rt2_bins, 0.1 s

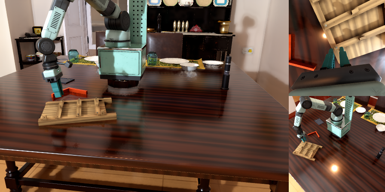R 428 -215 64, -3 16 -99, 99 15 0, 20. Camera 1436 313 429, -94 -12 -33, -13 99 1

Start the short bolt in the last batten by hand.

0 127 129 124 118 127 128 200
